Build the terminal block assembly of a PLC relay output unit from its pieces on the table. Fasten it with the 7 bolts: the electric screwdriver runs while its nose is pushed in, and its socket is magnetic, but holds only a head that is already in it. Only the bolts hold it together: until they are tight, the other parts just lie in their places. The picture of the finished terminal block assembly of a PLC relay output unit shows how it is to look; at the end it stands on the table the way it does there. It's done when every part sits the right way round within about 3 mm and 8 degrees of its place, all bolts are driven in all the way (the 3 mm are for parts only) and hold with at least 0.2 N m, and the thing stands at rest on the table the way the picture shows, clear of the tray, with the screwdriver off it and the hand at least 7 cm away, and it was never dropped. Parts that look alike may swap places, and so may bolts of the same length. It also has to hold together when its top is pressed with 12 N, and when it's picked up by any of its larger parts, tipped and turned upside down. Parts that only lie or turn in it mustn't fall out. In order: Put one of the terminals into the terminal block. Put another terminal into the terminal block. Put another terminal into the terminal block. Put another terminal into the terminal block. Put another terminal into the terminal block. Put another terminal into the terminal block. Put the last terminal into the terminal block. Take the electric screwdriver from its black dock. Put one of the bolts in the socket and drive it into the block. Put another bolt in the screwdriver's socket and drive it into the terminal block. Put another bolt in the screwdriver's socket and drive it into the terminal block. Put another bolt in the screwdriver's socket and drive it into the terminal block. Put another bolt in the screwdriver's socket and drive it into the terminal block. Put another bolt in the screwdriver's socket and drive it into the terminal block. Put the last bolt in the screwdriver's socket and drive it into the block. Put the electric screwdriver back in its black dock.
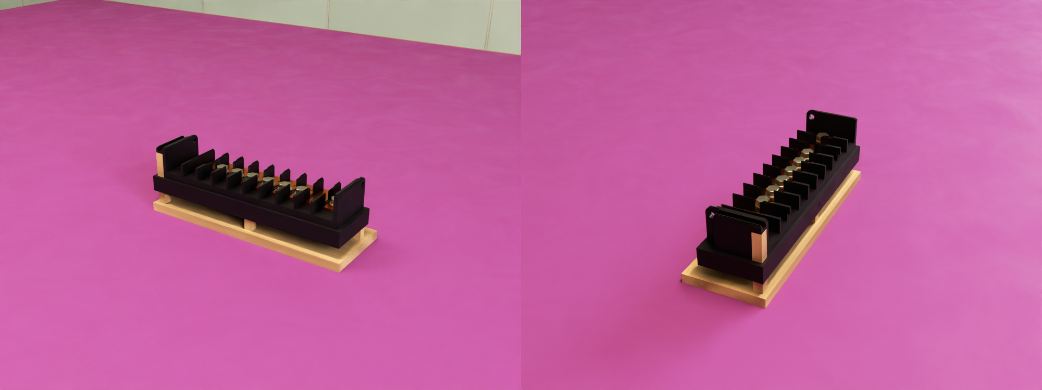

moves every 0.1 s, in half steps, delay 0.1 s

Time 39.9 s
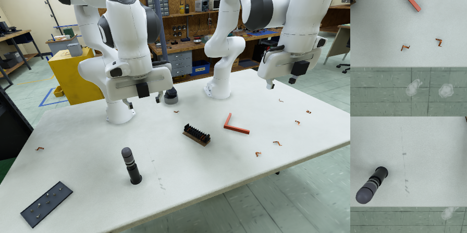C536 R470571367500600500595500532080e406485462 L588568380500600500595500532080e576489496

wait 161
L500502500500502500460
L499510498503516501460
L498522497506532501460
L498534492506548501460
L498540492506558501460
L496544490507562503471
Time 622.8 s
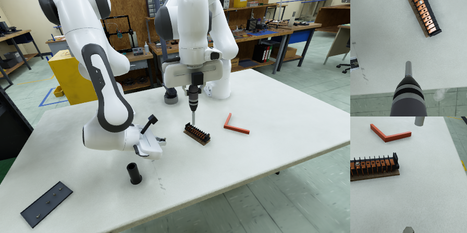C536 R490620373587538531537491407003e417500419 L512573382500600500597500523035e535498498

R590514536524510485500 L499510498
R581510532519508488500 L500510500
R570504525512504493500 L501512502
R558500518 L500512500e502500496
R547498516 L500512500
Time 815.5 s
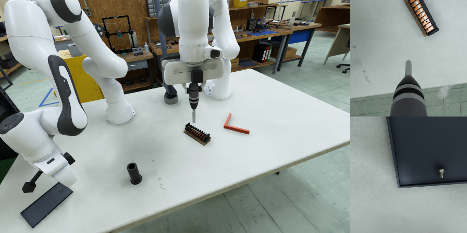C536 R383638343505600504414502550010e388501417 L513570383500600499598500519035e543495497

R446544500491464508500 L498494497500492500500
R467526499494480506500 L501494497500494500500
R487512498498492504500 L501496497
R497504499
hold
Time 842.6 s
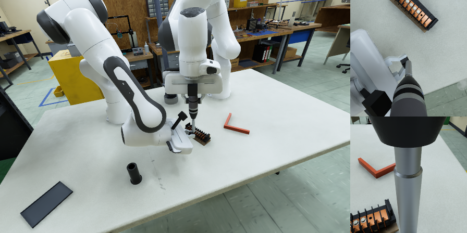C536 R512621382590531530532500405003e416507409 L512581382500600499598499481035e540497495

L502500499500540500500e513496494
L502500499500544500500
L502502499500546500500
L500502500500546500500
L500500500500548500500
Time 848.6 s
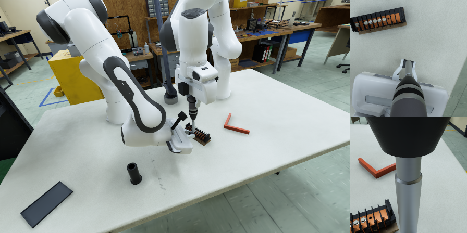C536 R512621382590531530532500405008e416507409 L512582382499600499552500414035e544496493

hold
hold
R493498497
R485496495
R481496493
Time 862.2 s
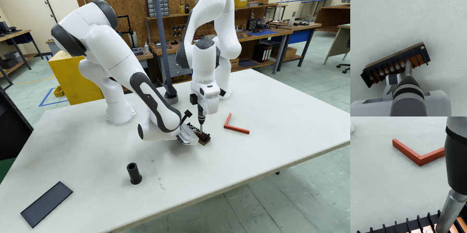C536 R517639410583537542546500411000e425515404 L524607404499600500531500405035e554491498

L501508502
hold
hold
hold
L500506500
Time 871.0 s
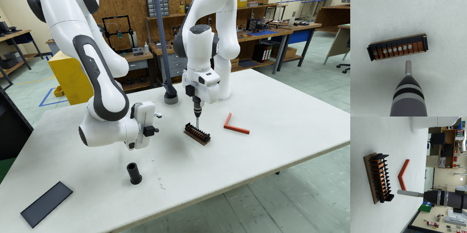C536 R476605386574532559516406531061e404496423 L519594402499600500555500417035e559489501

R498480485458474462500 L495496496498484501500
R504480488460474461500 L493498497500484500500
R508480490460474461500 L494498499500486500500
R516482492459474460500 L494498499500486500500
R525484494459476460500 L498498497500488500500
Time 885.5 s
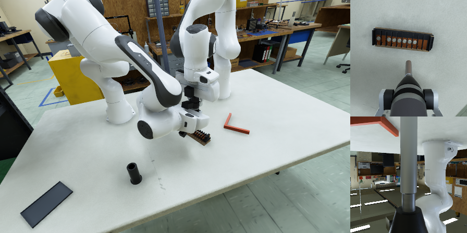C536 R517603403564526573425500566035e413505411 L516594401499600499575500433035e557490500

hold
hold
hold
hold
L500498500
L500486500
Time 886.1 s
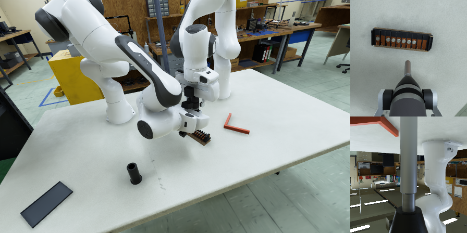C536 R517603403564526573425500566035e413505411 L516594401500600499575499433056e557489500

L500468500
L500456500
L500454500
L500462500
R499498498 L500470500
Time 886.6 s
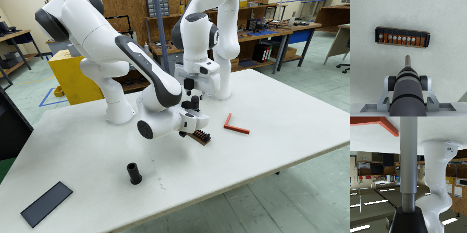C536 R517603403564526573425500566035e413505411 L516584401500600499575499433056e564488502

R483486487 L500472500
R464472473 L501470502
R447458455 L504468510
R435452448 L509470518
R427454439 L516490530e549496515
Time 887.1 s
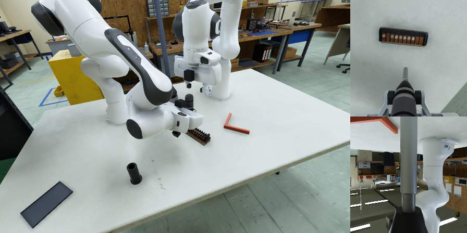C536 R507595395564527572425500566035e409500417 L517576403500600499575499433056e572487503

R423462437 L520516537
R421470436 L520536537
R421476436 L519546531
R418482435 L517552524
R418488435 L514554522
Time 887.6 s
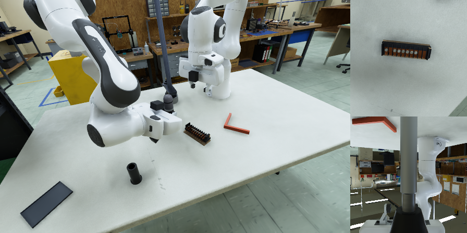C536 R486588378564527572425500566035e402499418 L522585411500600499574499433056e580487506

R415492435 L513554520
R417498434 L510554520503500501500
R417506434 L510554517e474500495
R421514436 L509554515
R424522438 L507546512
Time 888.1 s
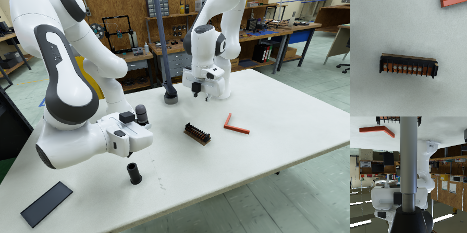C536 R464588361564526572425500566035e394504411 L525600416500600500575500433056e575487504

R429530443 L505538509
R444528455 L503530505
R462522469 L503522505
R482510485 L502510503
R494504494
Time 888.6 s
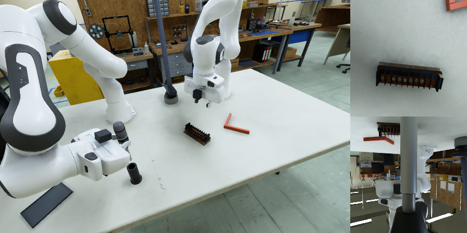C536 R451595351564526573425500566035e388512404 L526607418500600500575500433056e571487503

L500500500
hold
hold
R500500500
R500516500
R500538500
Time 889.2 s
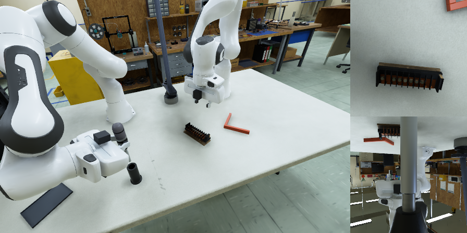C536 R451596350564526572425500566035e388513404 L526607418500600500575500433056e571487503

R501554502
R500556500
R500558500
R500560500
R500556500
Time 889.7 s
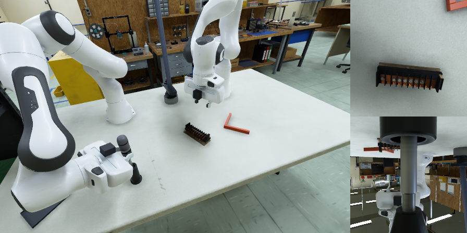C536 R451611350564526573425500566035e387521397 L526607418500600500575500433056e571487503

R499548498
R499538498
R500532500
R500522500
R500514500
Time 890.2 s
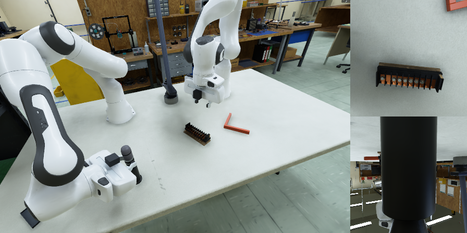C536 R451622350564526573425500566035e387527394 L526607418500600500575500433056e571487503

R499506498
hold
R500502500
hold
hold
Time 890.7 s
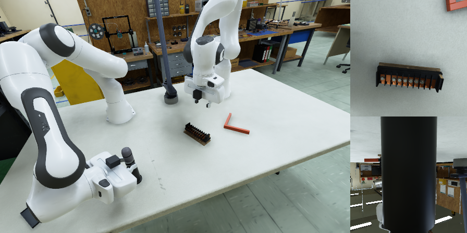C536 R451623350564526573425500566035e387527393 L526607418500600500575500433056e571487503

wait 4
R500500500500500500525
hold
hold
hold
R499500498
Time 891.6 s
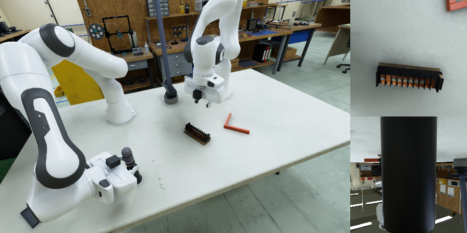C536 R451623350564526573425500566060e387527393 L526607418500600500575500433056e571487503

R488496488
R478492476
R470488467
R470486467
R469478465
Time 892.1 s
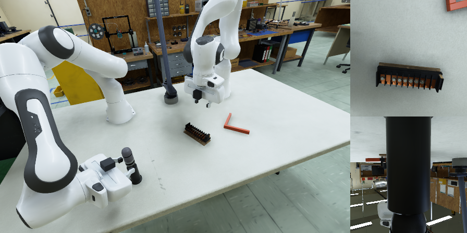C536 R446621345564526573425500566060e385530392 L526607418500600500575500433056e571487503

R469468465
R469456465
R470450467
R476456473
R483468480
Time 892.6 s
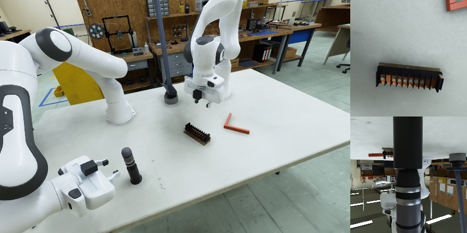C536 R438610335564527572425500566060e383530393 L526607418500600500575500433056e571487503

R492484491
hold
R500500500
hold
hold
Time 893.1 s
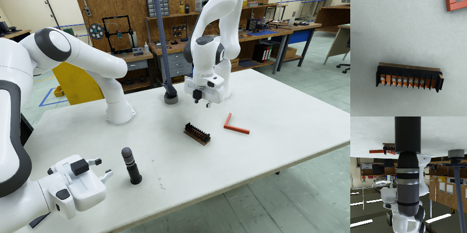C536 R437607334564526573425500566060e383530393 L526607418500600500575500433056e571487503

hold
hold
hold
hold
hold
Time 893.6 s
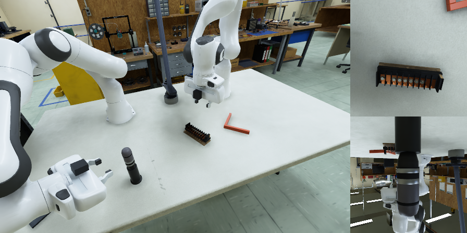C536 R437607334564526573425500566060e383530393 L526607418500600500575500433056e571487503

done
